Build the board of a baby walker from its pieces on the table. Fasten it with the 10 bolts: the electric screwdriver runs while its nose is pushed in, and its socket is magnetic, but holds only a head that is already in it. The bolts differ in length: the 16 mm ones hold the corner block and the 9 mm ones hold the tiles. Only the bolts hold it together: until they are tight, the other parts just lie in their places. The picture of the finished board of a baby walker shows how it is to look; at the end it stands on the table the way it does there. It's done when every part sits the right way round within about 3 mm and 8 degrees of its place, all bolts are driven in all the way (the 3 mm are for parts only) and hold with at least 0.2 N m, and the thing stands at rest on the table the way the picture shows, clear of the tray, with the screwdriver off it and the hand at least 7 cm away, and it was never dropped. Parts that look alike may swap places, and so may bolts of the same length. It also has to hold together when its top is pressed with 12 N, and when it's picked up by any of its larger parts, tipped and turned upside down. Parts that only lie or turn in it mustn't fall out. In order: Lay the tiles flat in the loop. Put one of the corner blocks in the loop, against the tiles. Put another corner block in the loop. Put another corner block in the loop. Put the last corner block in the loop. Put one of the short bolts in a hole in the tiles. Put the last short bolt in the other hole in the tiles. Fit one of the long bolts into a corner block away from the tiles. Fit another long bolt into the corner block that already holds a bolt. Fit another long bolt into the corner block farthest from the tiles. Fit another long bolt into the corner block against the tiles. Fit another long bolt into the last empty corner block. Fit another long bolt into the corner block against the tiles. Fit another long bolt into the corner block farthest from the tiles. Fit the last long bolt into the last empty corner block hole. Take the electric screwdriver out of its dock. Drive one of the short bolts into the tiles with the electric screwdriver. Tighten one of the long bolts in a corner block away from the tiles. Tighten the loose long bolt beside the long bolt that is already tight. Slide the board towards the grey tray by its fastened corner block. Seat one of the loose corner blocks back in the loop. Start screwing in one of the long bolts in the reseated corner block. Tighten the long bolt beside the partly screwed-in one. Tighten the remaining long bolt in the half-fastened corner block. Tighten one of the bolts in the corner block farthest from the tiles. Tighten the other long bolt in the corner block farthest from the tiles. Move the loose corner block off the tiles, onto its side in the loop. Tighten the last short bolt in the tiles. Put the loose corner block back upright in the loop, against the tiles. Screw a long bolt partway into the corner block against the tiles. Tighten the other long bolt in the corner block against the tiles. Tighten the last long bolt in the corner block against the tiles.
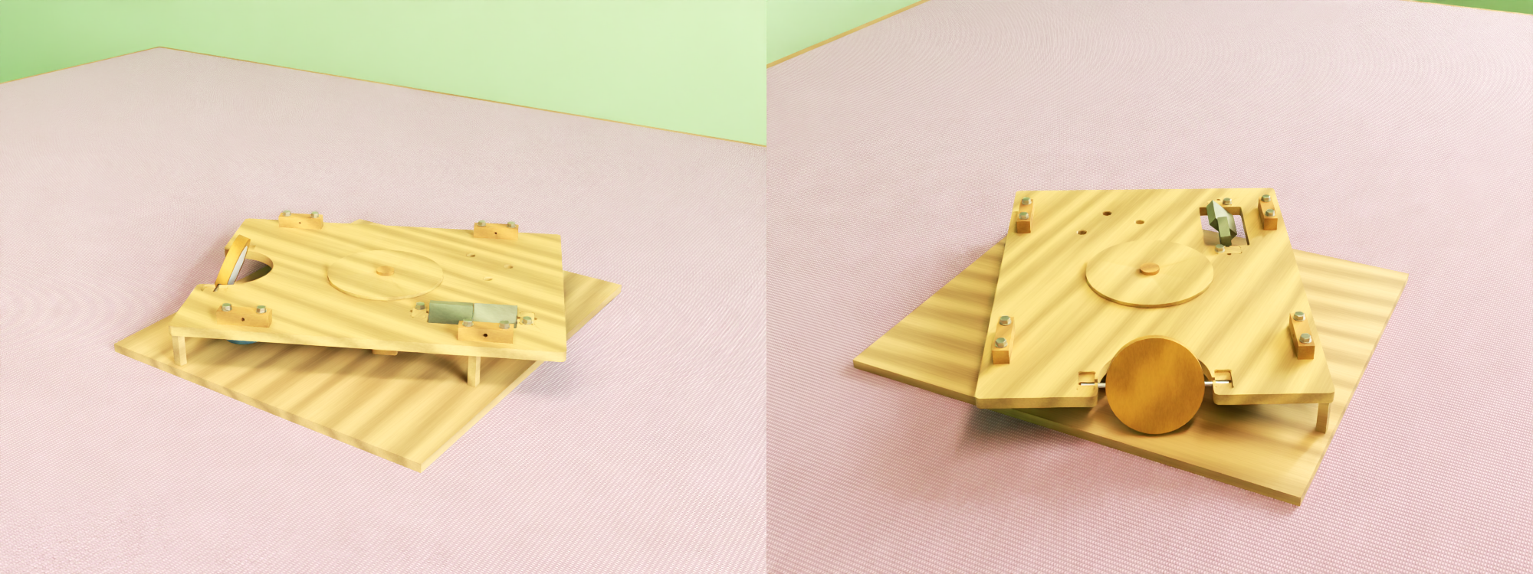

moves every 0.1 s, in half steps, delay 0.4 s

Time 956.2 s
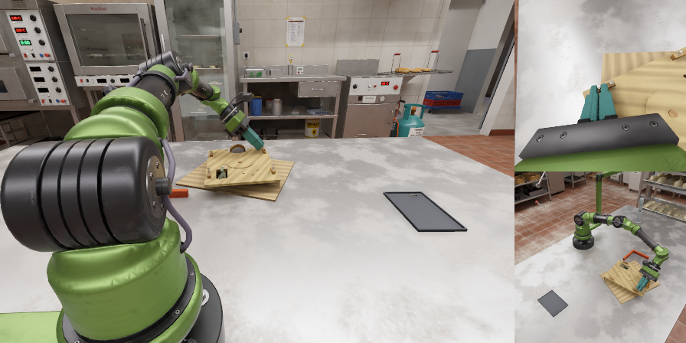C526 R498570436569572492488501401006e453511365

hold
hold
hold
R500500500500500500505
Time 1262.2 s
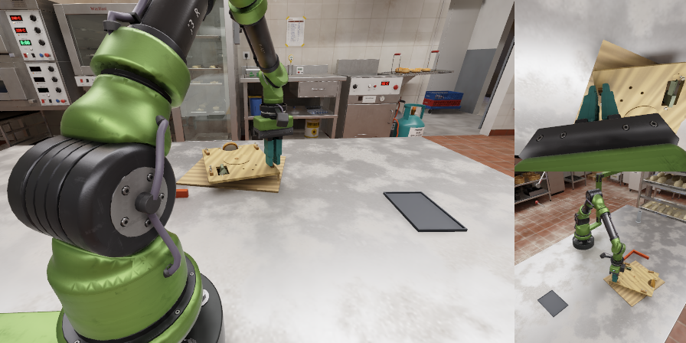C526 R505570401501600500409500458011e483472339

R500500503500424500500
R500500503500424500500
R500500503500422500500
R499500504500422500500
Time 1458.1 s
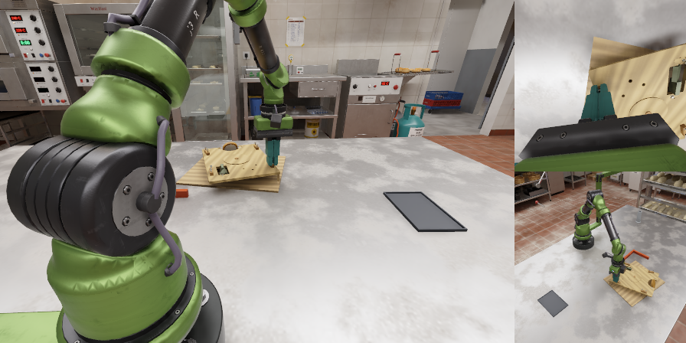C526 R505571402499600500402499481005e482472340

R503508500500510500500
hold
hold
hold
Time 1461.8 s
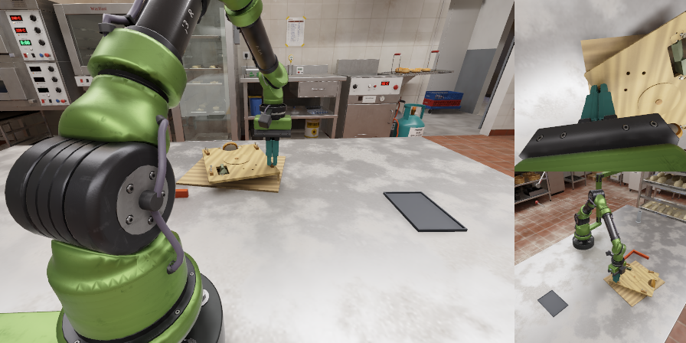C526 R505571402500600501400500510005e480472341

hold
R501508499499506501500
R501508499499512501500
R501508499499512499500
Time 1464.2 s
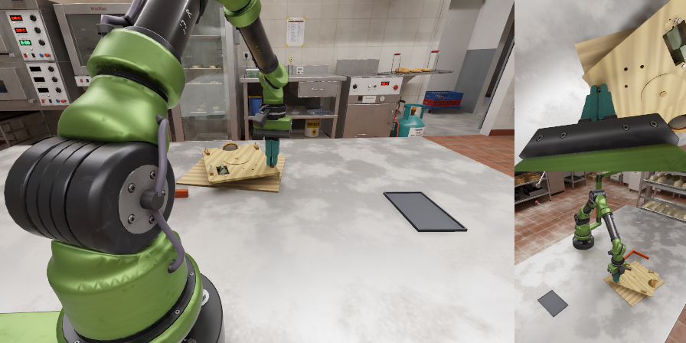C526 R505571402500600501403499523005e479472341

hold
hold
hold
hold
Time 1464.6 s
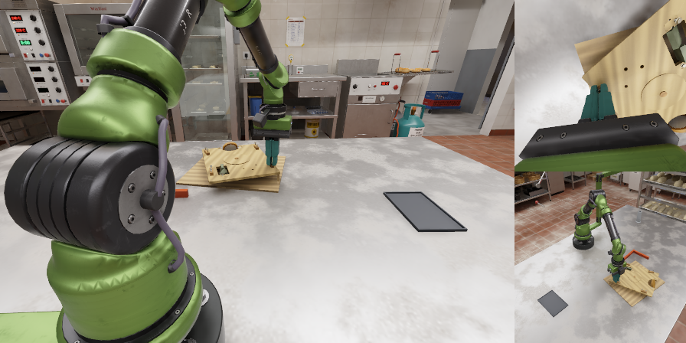C526 R505571402500600501403499524005e479472341

hold
hold
hold
hold
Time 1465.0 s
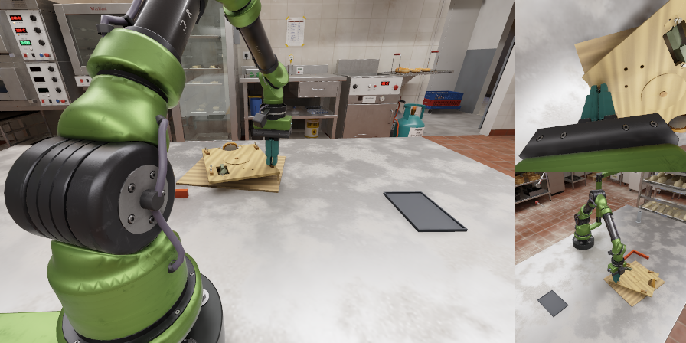C526 R505571402500600501403499524005e479472341

hold
hold
hold
hold
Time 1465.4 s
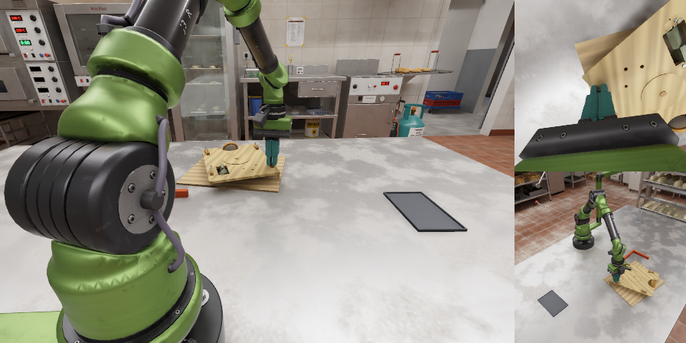C526 R505571402500600501403499524005e479472341

hold
hold
hold
hold
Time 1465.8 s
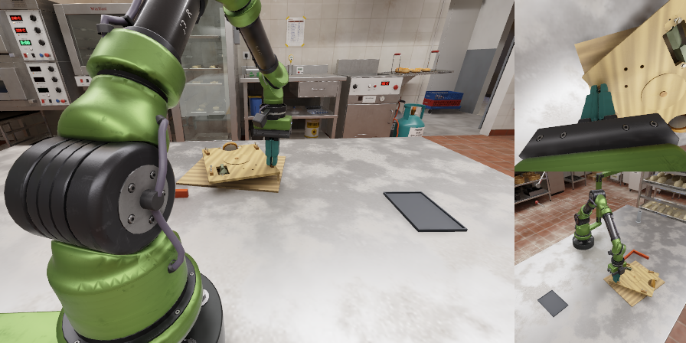C526 R505571402500600501403499524005e479472341

hold
hold
hold
hold
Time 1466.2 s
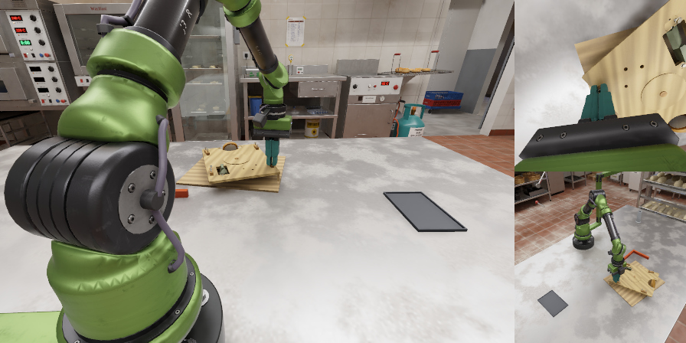C526 R505571402500600501403499524005e479472341

hold
hold
hold
hold
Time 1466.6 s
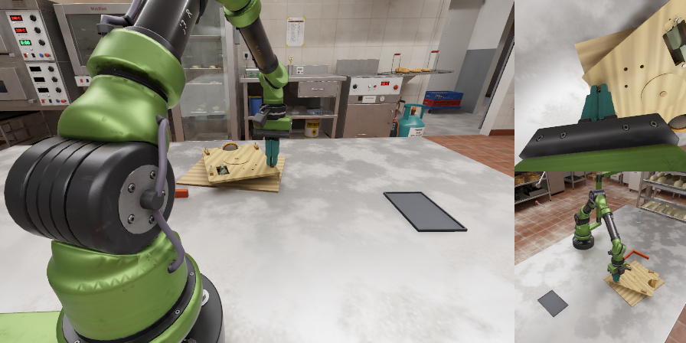C526 R505571402500600501403499524005e479472341

hold
hold
hold
hold
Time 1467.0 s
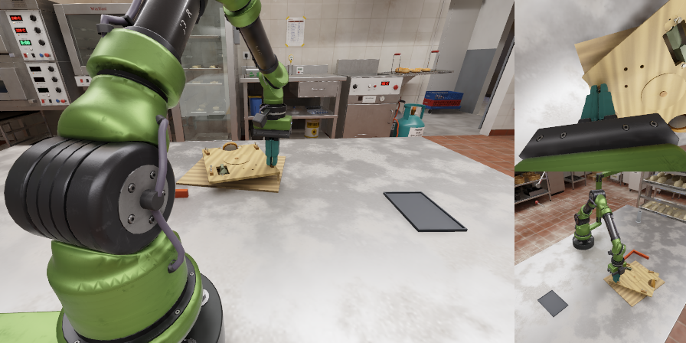C526 R505571402500600501403499524005e479472341

hold
hold
hold
hold
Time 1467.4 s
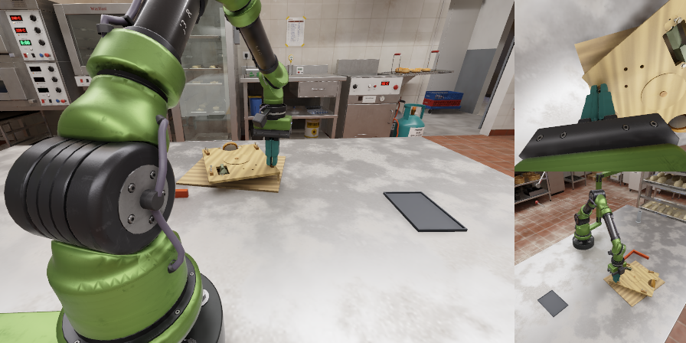C526 R505571402500600501403499524005e479472341

hold
hold
hold
hold
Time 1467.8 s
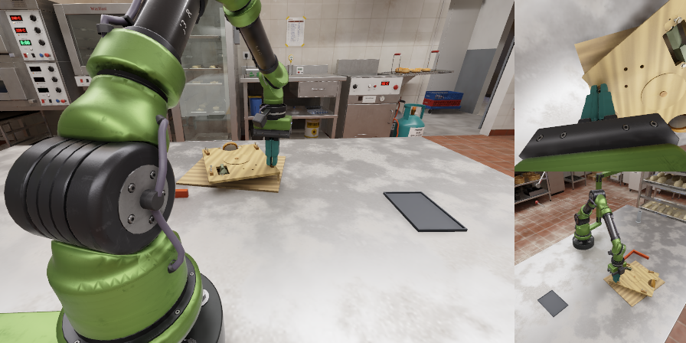C526 R505571402500600501403499524005e479472341

hold
hold
R501506499
R501502499
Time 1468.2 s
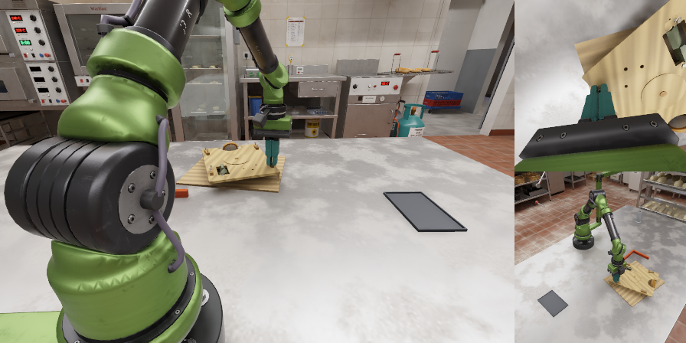C526 R505571402500600501403499524005e479472341

hold
R503502497
hold
hold
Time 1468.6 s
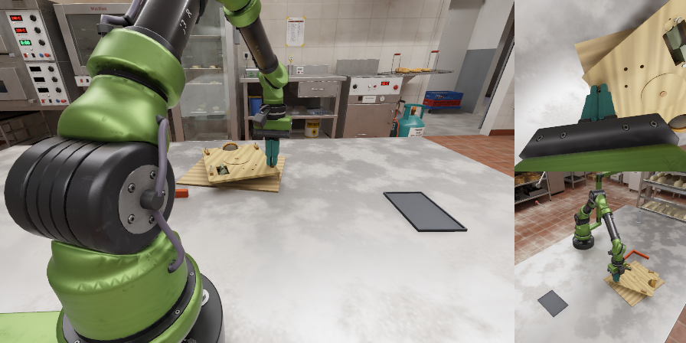C526 R505571402500600501403499524005e479472341

hold
hold
hold
hold
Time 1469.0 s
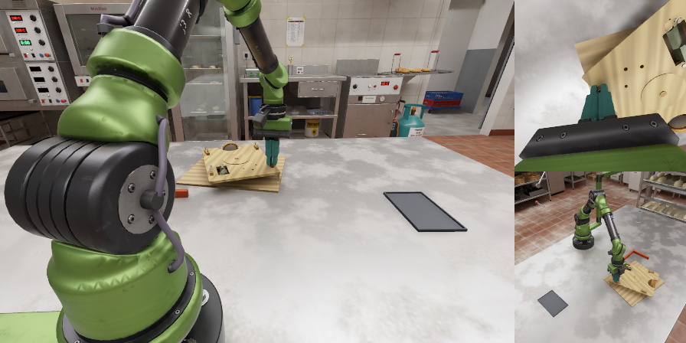C526 R505571402500600501403499524005e479472341

hold
hold
hold
hold
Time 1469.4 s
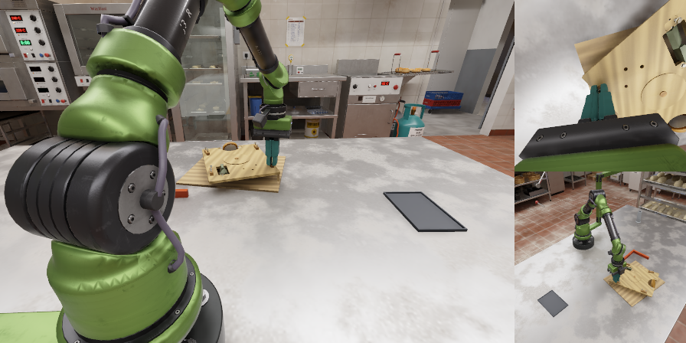C526 R505571402499600501403499524005e479472341

hold
hold
hold
hold
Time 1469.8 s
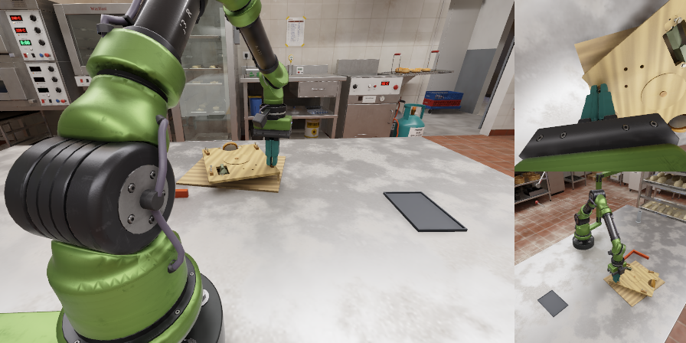C526 R505571402499600501403499524005e479472341

hold
hold
R503502497499500499514
R503502497499500499506
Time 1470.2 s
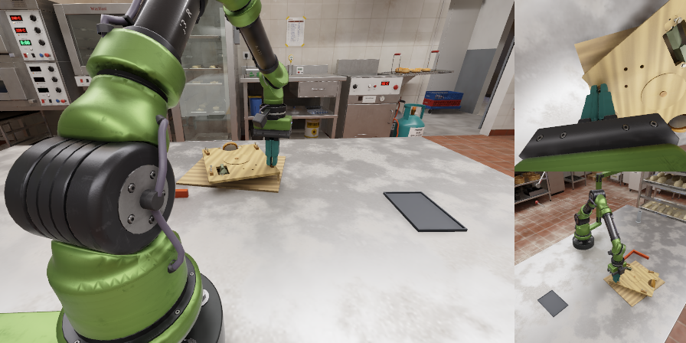C526 R505571402499600501403499524005e479472341

hold
hold
hold
hold
